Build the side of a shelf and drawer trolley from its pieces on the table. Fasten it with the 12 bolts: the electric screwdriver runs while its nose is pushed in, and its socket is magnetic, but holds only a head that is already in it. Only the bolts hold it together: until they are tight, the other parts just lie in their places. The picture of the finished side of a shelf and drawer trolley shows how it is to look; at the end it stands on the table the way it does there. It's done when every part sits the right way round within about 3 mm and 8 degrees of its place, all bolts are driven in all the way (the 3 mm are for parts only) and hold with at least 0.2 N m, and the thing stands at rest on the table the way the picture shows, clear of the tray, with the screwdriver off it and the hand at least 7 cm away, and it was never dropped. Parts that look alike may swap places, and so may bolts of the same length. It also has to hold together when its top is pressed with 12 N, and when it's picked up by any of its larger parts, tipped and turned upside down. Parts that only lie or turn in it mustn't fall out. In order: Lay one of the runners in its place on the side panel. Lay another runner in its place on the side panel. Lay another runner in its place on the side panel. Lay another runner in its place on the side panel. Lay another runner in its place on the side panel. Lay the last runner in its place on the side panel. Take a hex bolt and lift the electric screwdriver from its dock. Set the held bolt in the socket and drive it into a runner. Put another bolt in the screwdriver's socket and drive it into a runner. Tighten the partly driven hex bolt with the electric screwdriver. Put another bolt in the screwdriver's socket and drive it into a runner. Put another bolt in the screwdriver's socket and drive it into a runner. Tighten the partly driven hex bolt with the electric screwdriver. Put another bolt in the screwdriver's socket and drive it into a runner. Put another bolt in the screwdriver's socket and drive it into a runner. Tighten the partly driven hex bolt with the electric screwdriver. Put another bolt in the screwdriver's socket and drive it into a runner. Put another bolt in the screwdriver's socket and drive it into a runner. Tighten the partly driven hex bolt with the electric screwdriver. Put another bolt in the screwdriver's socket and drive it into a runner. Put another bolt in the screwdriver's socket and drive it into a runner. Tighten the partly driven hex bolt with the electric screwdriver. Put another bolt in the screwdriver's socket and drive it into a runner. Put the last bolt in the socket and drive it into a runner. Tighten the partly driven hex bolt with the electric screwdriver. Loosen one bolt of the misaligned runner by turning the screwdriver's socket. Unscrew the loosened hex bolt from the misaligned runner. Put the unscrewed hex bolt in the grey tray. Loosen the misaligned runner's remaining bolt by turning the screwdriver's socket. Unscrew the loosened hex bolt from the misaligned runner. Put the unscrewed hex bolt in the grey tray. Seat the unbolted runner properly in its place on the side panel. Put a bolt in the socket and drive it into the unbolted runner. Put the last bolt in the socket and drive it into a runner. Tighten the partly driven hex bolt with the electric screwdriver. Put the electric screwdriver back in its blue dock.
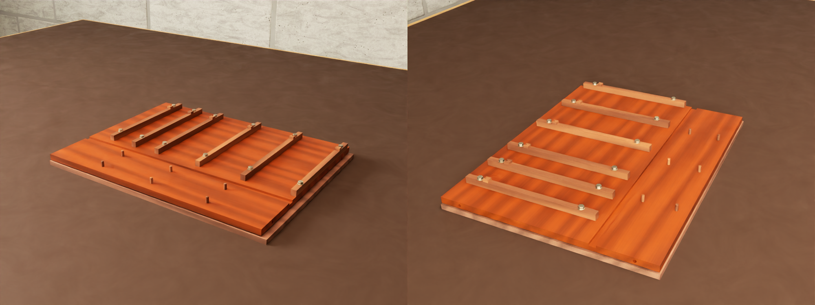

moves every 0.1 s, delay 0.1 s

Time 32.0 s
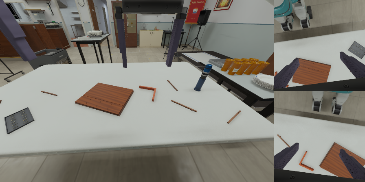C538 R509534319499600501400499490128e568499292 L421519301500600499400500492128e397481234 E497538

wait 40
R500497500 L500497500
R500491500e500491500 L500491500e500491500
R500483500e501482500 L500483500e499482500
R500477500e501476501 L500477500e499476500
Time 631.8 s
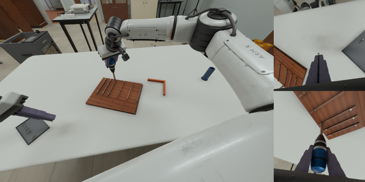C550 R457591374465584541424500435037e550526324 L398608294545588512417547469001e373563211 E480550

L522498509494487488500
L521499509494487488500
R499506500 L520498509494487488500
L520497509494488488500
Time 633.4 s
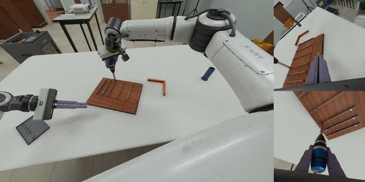C550 R457591374466584541424500435037e550527324 L435605308586545524501546411001e381577217 E480550

L520496508489494487500
R500506500 L520496508489494487500
L520497508489495487500
L519496508488496486500
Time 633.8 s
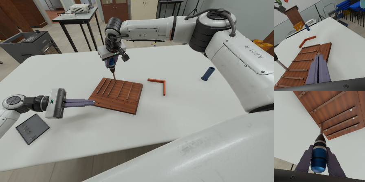C550 R457591374466584541424500435037e550527324 L444604312591531527518528406001e384582220 E480550

L518497508488496487500
L517497508490497489500
R500506500 L513498506492498491500
L508499504494499493500
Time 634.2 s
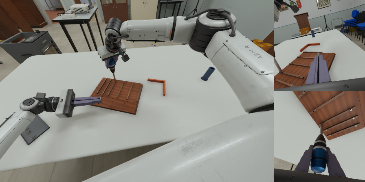C550 R457591374466584541424501435037e550527324 L452602315595517528527507404001e389587223 E480550

L504499503497499496500
hold
L501500500
L500501500
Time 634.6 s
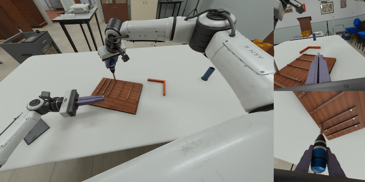C550 R457592374466584541424501435037e550527324 L455602316595512528529500404001e390588224 E480550

hold
hold
hold
hold
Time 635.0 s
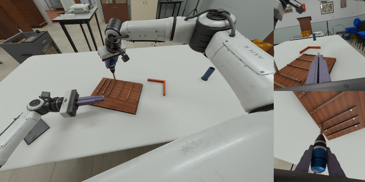C550 R457592374466584541424501435037e550527324 L455602316595512528529500404001e390588223 E480550

hold
hold
hold
hold
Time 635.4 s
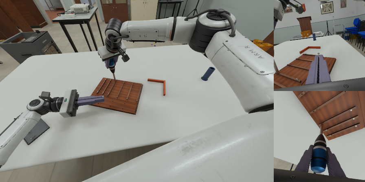C550 R457592374465584541424501435037e550527324 L455602316595512528529500404001e390588224 E480550

hold
hold
hold
hold
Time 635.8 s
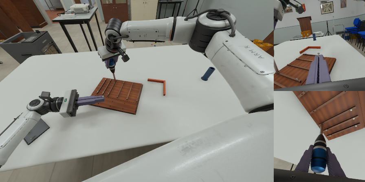C550 R457592374465584541424501435037e550527324 L455602316595512528529500404001e390588224 E480550

hold
hold
hold
hold
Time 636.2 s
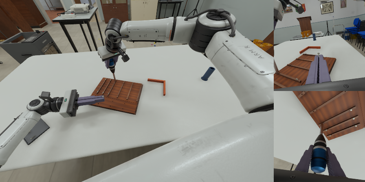C550 R457592374465584541424501435037e550527324 L455602316595512528529500404001e390588224 E480550

hold
hold
hold
hold
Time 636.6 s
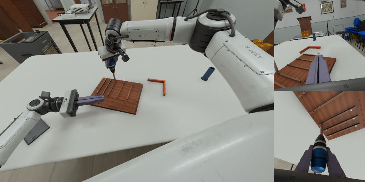C550 R457592374465584541424501435037e550527324 L455602316595512528529500404001e390588224 E480550

hold
hold
hold
hold
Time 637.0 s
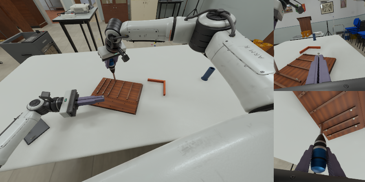C550 R457592374465584541424501435037e550527324 L455602316595512528529500404001e390588224 E480550

hold
hold
hold
hold
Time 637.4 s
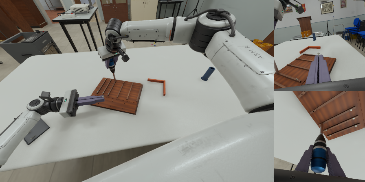C550 R457592374465584541424501435037e550527324 L455602316595512528529500404001e390588224 E480550

hold
hold
hold
hold
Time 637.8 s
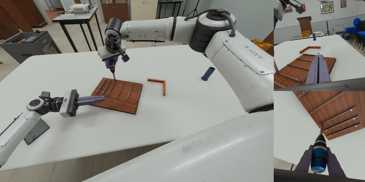C550 R457592374465584541424501435037e550527324 L455602316595512528529500404001e390588224 E480550

hold
hold
hold
hold
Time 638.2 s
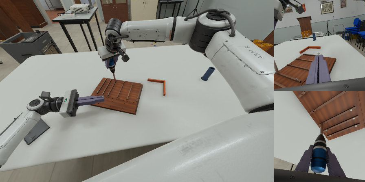C550 R457592374465584541424501435037e550527324 L455602316595512528529500404001e390588224 E480550

hold
hold
hold
hold
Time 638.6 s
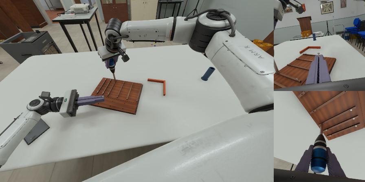C550 R457592374465584541424501435037e550527324 L455602316595512528529500404001e390588224 E480550

hold
hold
hold
hold
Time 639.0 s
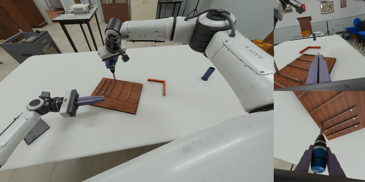C550 R457592374465584541424501435037e550527324 L455602316595512528529500404001e390588224 E480550

hold
hold
hold
hold
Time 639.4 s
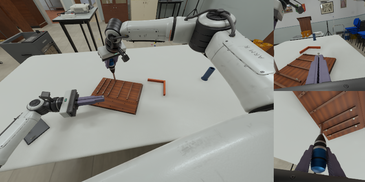C550 R457592374465584541424501435037e550527324 L455602316595512528529500404001e390588224 E480550

hold
hold
hold
hold
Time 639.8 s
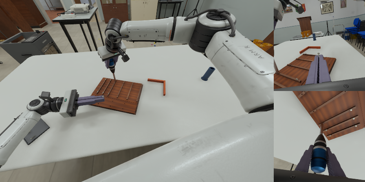C550 R457592374465584541424501435037e550527324 L455602316595512528529500404001e390588224 E480550

hold
hold
hold
R500504498501500500500
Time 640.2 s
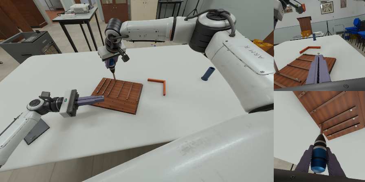C550 R457592374465584541424501435037e550527324 L455602316595512528529500404001e390588224 E480550

R499501494506500499500
R497500489510500497500
R497502487513500496500
R497504486514500496500
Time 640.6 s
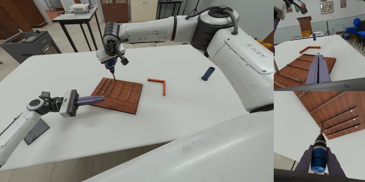C550 R456591371467581549424508436037e550525324 L455602316595512528529500404001e390588224 E480550

R497504487514500497500
R497504488513500497500
R497502489511500497500
R497499492509500498500
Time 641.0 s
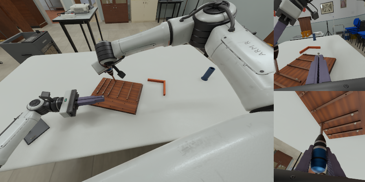C550 R455592365470570565424525439037e545522323 L455602316595512528529500404001e390588224 E480550

R499493497
R499488498500501500500
R499488492495504502500
R497492485491506504500
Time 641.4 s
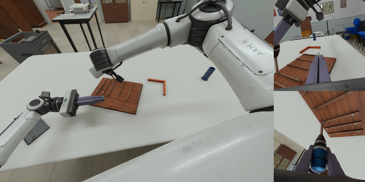C550 R455589362472566570425530442037e543521321 L455602316595512528529500404001e390588223 E480550

R497492481489508505500
R496492478487510505500
R496492477487510505500
R496493478487509505500
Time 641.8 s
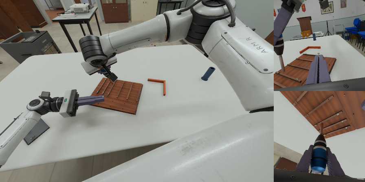C550 R454586354476575561416515448037e541519321 L455602316595512528529500404001e390588223 E480550

R497496481489508504500
R498502486491506503500
R499509492495504502500
R499512497
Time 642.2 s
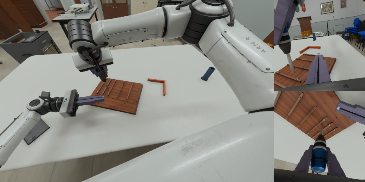C550 R452585345478584550410502457037e539519320 L455602316595512528529500404001e390588223 E480550

R499508499
R500501499
hold
hold
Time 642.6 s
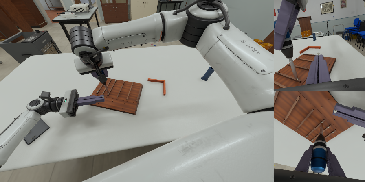C550 R452589344478584549409501458037e539521320 L455602316595512528529500404001e390588223 E480550

hold
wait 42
R500500500
R500501500
R500502501
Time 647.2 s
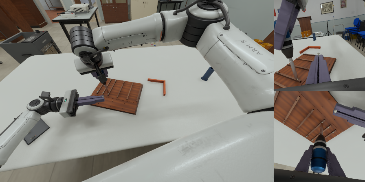C550 R452589344478584549409501458037e539521321 L455602316595512528529500404001e390588223 E480550

R500502500
R500501500
R500501500
R501502500
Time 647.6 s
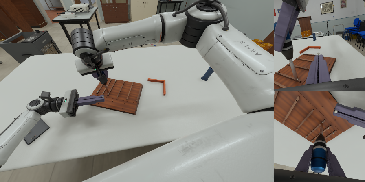C550 R452590345478584549409501458037e539522321 L455602316595512528529500404001e390588223 E480550

hold
hold
R500502500
hold
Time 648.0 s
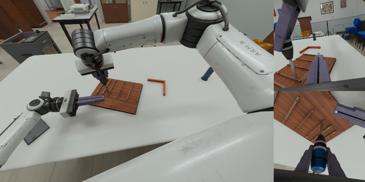C550 R452590345478584549409500458037e539522321 L455602316595512528529500404001e390588223 E480550

hold
hold
hold
hold
